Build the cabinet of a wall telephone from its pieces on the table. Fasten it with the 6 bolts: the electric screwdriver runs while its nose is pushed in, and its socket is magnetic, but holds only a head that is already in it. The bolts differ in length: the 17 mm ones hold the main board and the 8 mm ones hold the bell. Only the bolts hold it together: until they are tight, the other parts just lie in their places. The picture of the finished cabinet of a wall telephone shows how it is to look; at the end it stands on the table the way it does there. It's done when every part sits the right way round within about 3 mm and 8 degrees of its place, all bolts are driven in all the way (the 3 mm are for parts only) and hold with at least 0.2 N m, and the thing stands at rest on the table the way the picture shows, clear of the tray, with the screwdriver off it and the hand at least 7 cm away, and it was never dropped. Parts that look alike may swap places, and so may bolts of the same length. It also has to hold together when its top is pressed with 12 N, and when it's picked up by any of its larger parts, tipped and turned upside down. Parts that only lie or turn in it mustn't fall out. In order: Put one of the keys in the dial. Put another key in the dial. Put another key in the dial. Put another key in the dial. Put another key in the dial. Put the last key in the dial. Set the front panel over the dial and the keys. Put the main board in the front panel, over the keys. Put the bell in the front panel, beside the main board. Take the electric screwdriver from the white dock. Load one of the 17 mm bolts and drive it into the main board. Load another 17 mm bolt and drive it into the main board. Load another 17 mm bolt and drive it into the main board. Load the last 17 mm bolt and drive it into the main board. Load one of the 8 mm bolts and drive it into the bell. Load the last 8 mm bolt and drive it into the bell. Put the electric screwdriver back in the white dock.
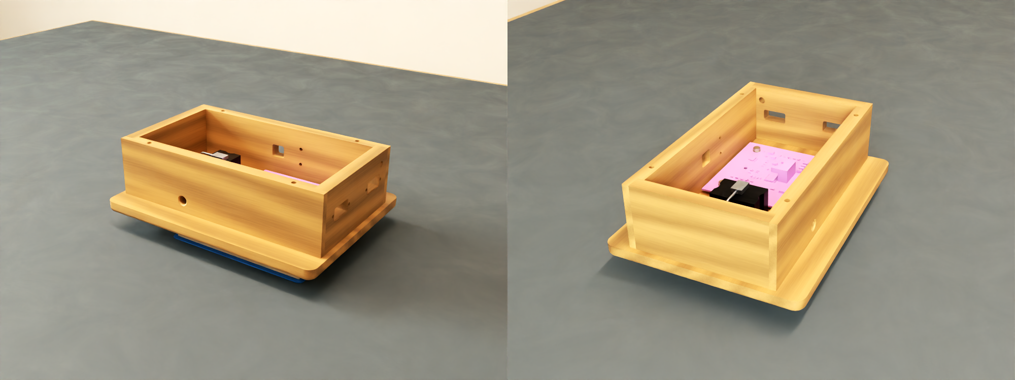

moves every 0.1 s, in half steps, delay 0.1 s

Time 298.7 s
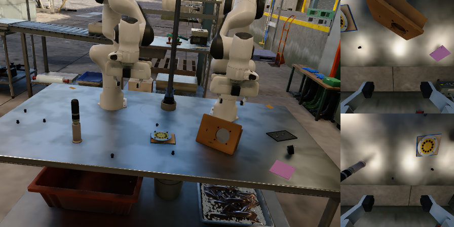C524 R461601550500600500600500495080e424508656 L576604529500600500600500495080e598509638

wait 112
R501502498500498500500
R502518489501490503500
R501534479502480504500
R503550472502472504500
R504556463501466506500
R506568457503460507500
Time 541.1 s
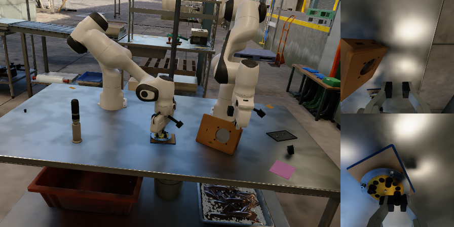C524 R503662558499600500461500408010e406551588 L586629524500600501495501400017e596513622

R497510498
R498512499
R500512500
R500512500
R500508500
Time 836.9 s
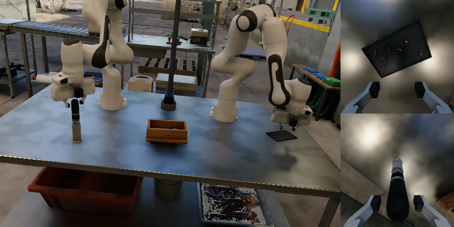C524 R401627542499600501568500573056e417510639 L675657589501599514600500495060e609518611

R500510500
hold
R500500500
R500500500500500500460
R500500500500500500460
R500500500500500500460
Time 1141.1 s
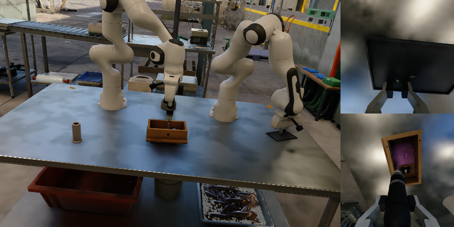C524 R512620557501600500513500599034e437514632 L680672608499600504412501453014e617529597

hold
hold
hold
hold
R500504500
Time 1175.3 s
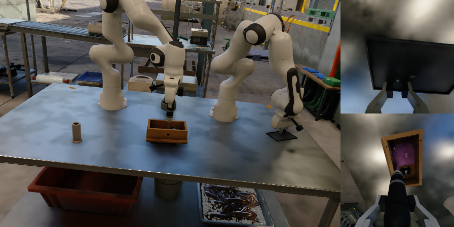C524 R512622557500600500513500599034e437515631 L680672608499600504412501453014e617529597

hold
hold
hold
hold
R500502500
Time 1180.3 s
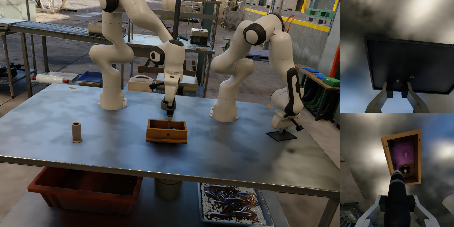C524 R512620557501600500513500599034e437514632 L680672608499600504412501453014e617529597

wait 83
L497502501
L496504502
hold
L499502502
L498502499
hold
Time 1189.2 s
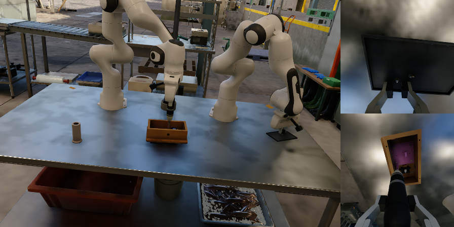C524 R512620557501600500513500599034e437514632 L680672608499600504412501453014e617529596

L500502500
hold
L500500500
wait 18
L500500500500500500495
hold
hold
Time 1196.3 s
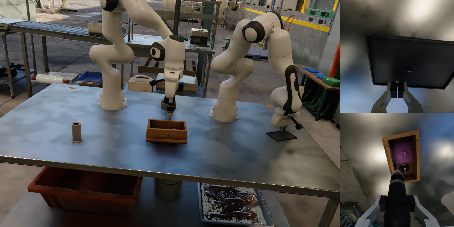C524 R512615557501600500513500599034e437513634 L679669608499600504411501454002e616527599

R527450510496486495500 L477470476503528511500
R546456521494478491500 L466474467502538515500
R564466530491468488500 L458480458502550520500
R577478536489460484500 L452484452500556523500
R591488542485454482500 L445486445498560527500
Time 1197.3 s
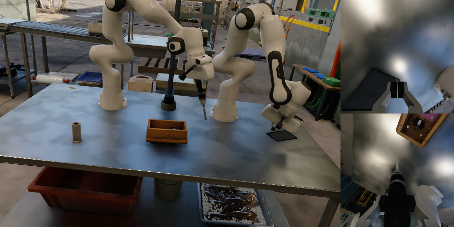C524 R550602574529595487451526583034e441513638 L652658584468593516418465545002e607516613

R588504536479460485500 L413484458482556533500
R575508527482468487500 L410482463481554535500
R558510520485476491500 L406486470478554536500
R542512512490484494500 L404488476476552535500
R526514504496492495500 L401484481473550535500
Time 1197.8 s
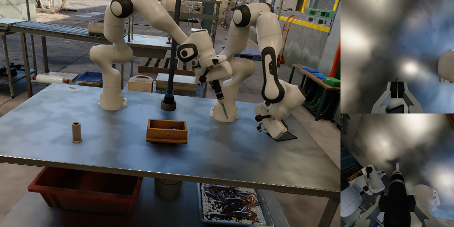C524 R570604581543588482432545558034e448518631 L628654575450584522467458585002e606515616

R513514498 L402482484472548537500
R504508498498500499500 L406484489471548539500
L413486493470544538500
L426486499472538534500
L440486503475530529500
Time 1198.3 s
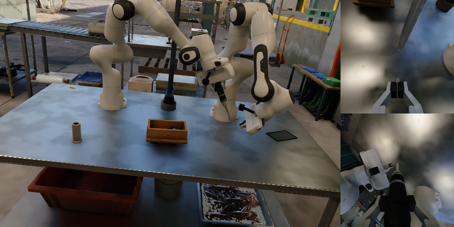C524 R573606581545588482431546556034e451520628 L603650572436571528520481596002e604514617

L451492503480524525500
L466496502486516519500
L483500501492508509500
L497498498
hold
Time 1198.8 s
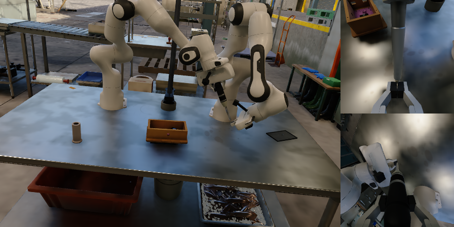C524 R573606581544588482431546556034e451520628 L593648573429564530538500592002e602515617

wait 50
R501498498
hold
hold
hold
R498498499
hold
hold
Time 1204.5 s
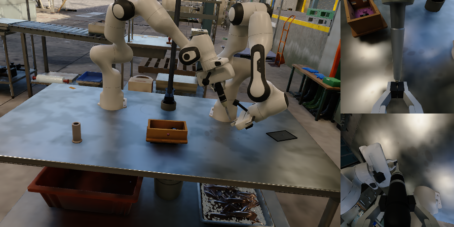C524 R573606581544588482431546556034e451520628 L594648572429564529538500592002e602515617

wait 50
R502500501
R503504499
R503506499
R503506499
hold
R503502499
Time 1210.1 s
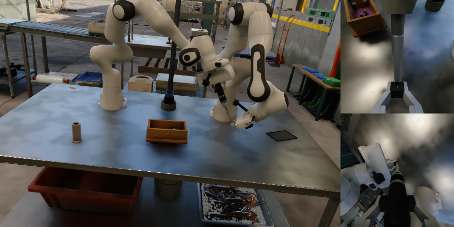C524 R574608581544588482431546556034e451521627 L594648572429564529538500592002e602515617

R503502499
R503504499
R501504498501498498500
R501506498
R504508498
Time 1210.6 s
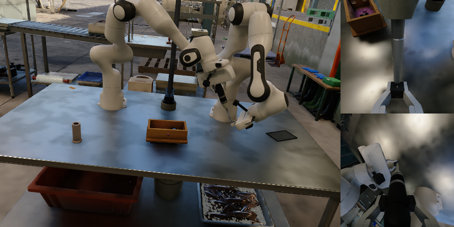C524 R574608581545588482431547556034e452521627 L594648572429565529538500592002e602515617

R507512497
R508512495 L497496501501500503500
hold
R502502501 L496496502
R499500502
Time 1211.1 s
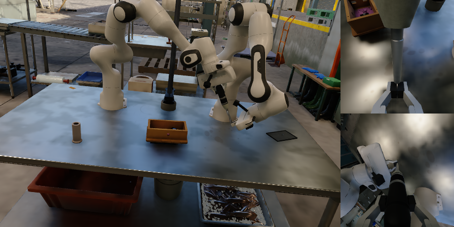C524 R575609580545588483431546555034e453522625 L594648572429564529538500593002e602515616

R497500501
hold
R500502500
hold
hold
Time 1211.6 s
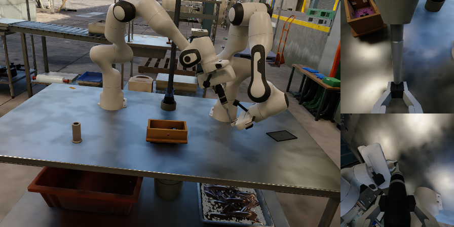C524 R574609581545588482431547555034e452522626 L594648572429564529538500593001e602515617

hold
hold
hold
hold
hold
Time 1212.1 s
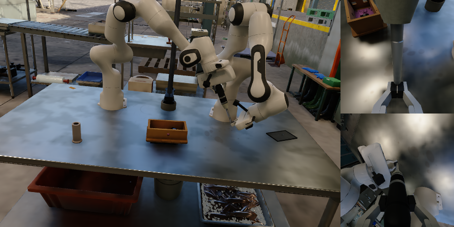C524 R574609581545588482431547555034e452522626 L594648573429564529538500593001e602515617

hold
hold
hold
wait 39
L498500499500500500514
L498500499500500500512
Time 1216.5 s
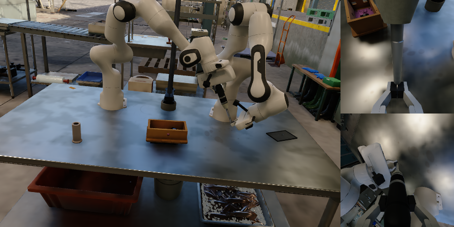C524 R574609581545588482431547555034e452522626 L594648573429564529538500593002e602515617

hold
L499498502
R501500498
hold
hold
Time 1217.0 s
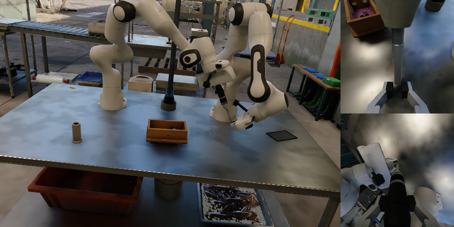C524 R574609581545588483431546556034e452522626 L593648573429564529538500592014e602515617

hold
hold
hold
hold
hold
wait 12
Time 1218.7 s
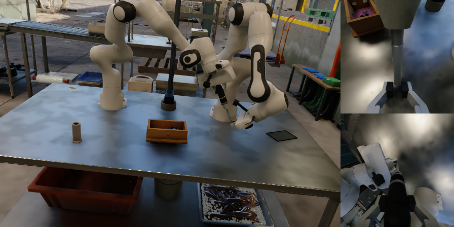C524 R574609581545588482431547555034e452522626 L594648573429564529538500593014e602515617

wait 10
R497496501 L503498499
R493488503500502500500 L508494498498502499500
R486476501502504501500 L518490494496504500500
R476464497503506502500 L528492493488510500500
R463458491509512505500 L537496493481516500500
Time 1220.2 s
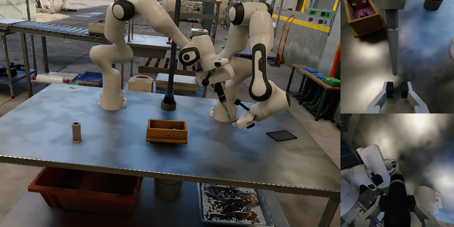C524 R572606581544588482432546557034e451520627 L596647572430565529540502592014e603514618

R447454484512520507500 L546500493473524502500
R432454477517526510500 L554504496467532501500
R419462467519534514500 L559510499461540499500
R412474460522540518500 L566512500456544499500
R407488457522544518500 L568516504454546498500
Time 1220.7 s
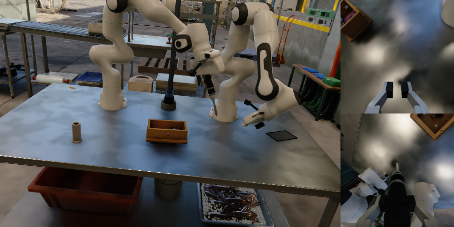C524 R555595575532594486445530578034e442514637 L610648571437573528564529571014e606514618

R404500457521544520500 L567516509454548498500
R405514460520544522500 L570514513457552497500
R408524459517544522500 L572512516460552496500
R418536466513540520500 L573514519461554495500
R433546471509532515500 L573516522464554494500
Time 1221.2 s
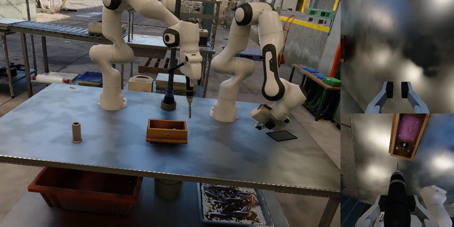C524 R530598564510599495478507597034e438512640 L630652574450584522587547517014e609514619

R447558479507524511500 L570516524466554493500
R462562486505516510500 L566516527466556493500
R477556491503510507500 L565516528468558492500
R490546494 L563516532470558491500
R498538496 L559514534473558490500e507502500
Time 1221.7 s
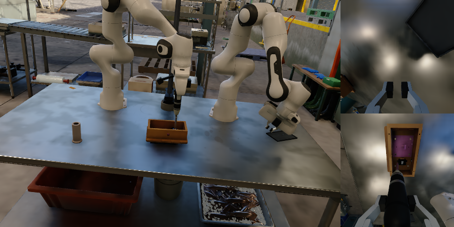C524 R520614559501600499495501600034e438514634 L648656581465592516580538455014e613514620

R502530501 L557514537476560490500
R502514501 L556516539479562489500
L554518538479562489500
L550518540481560488500
L546518543482560487500
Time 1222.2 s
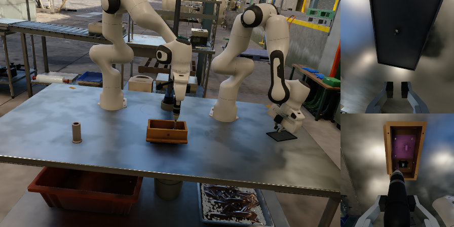C524 R520619559501600499495501600034e439515630 L664660591481598510542517411014e616515620

L540518541485558486500
L535520535488552488500
L527522528492542490500
L521526523494532491500
L515524514497522493500
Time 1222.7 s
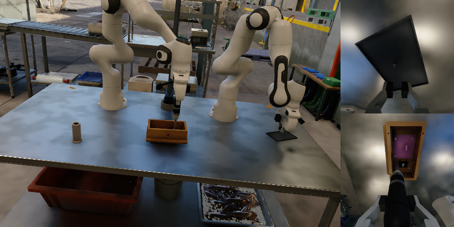C524 R520619559501600499495501600034e439515630 L673665600494600503495503400014e623517618

L508524510498512496500
L502522504
L499518502500500500500
hold
L498502499
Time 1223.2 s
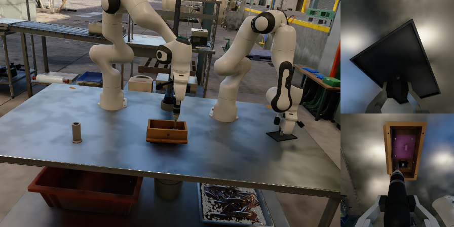C524 R520619559501600499495501600034e439515630 L675671602496600502487502401014e629521615

hold
L500500500
hold
hold
hold
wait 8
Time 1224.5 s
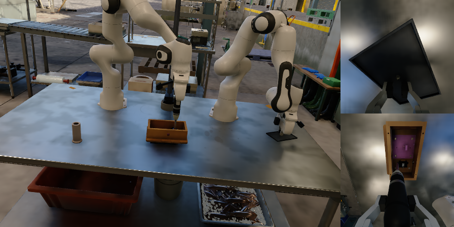C524 R520619559501600499495501600034e439515630 L675671602496600502487502401014e629522614

hold
hold
hold
hold
hold
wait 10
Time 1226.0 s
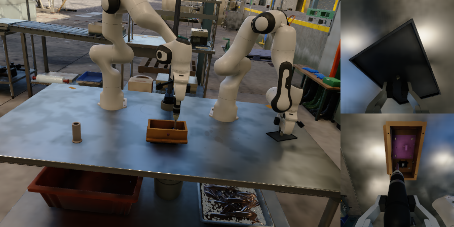C524 R520619559501600499495501600034e439515630 L675671602496600502487502401014e629522615

hold
hold
hold
hold
hold
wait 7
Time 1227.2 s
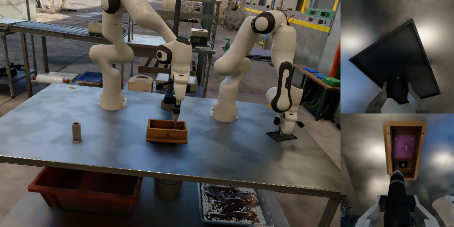C524 R520619559501600499495501600034e439515630 L675671602496600502487502401014e629522615

hold
hold
hold
hold
hold
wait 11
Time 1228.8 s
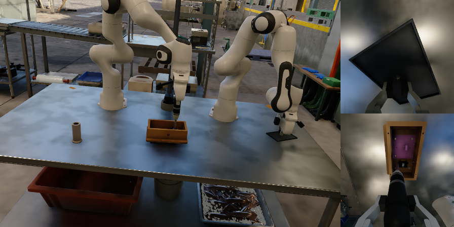C524 R520619559501600499495501600034e439515630 L675671602496600502487502401014e629522614

hold
hold
hold
hold
hold
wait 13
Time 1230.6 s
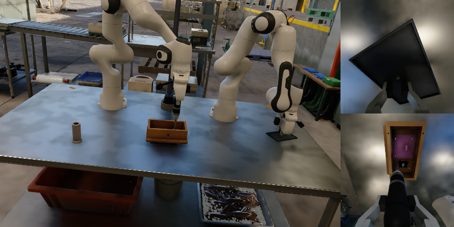C524 R520619559501600499495501600034e439515630 L675671602496600502487502401014e629522615

hold
hold
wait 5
R500500500
R503504499
R503504502
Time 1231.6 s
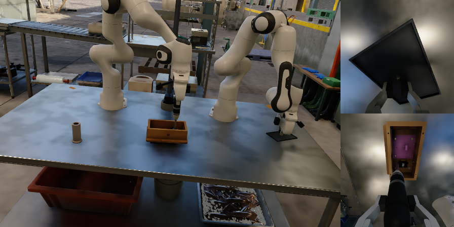C524 R520619559501600499495501600034e439515630 L675671602496600502487502401014e629522615

hold
R500498500
hold
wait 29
R502498501
hold
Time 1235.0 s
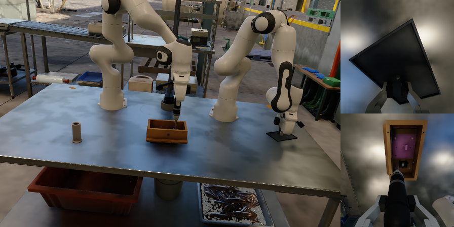C524 R520620559501600499495501600034e439516630 L675671602496600502487502401014e629522615

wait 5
R499498502
hold
R500498500
hold
hold
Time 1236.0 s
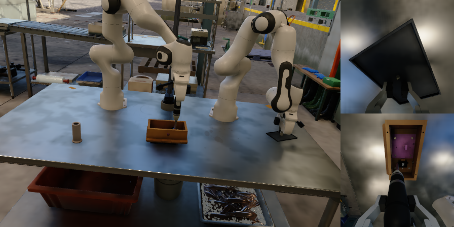C524 R520620559501600499495501600034e439515630 L675671602496600502487502401014e629522615

hold
hold
hold
hold
hold
hold
hold
hold
hold
hold
hold
hold
hold
hold
hold
hold
hold
hold
hold
hold
hold
hold
hold
hold
hold
R499498502
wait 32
R500500500
hold
R500500500
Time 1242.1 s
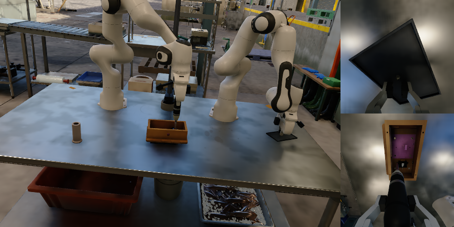C524 R520620560501600499495501600034e439515630 L675671602496600502487502401014e629522615

R501500498
hold
R500500500
R500500500
hold
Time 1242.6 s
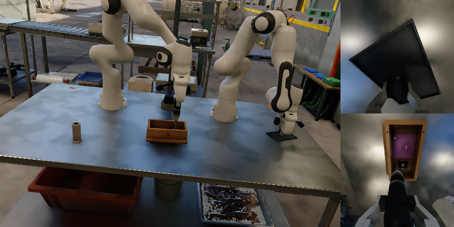C524 R520621560501600499495501600034e439516629 L675671602496600502487502401014e629522615

R500502500
hold
hold
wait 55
R500502500
R500506500
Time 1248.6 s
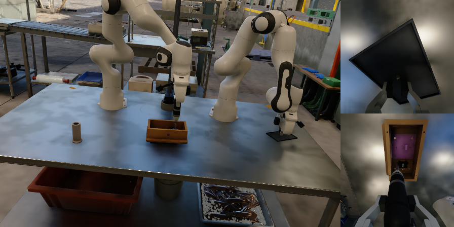C524 R520621560501600499495501600034e439516629 L675671602496600502487502401014e629522615

R500506500
hold
hold
hold
hold
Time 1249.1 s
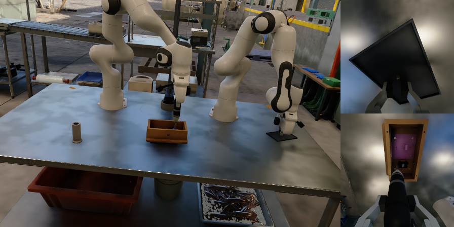C524 R520622559501600500495501600034e440516629 L675671602496600502487502401014e629522615

R500508500
hold
R499508502500500500500
hold
R500508500
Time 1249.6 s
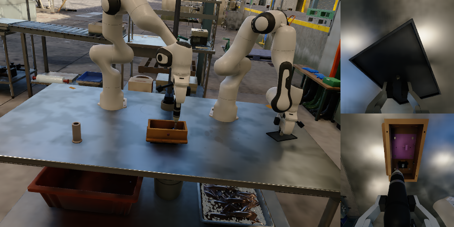C524 R520622559501600500495500600034e440516628 L675671602496600502487502401014e629522615

R500508500
hold
hold
R500508500
hold
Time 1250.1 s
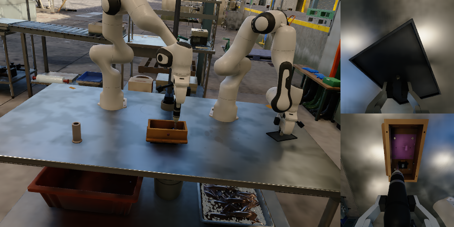C524 R520623560500600500495500600034e440516628 L675671602496600502487502401014e629522615

hold
R497508501
hold
hold
R500508500
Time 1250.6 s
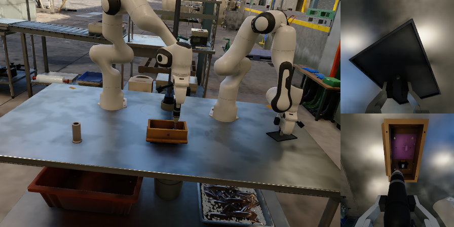C524 R520623560500600500495500600034e440516628 L675671602496600502487502401014e629522615

hold
hold
hold
hold
R500510500
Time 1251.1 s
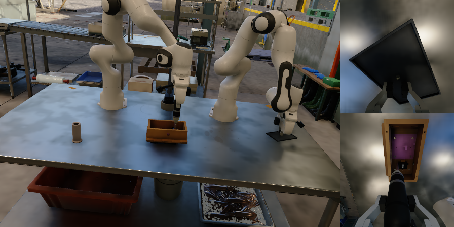C524 R520623559500600500495500600034e440516628 L675671602496600502487502401014e629522615

hold
hold
hold
hold
hold
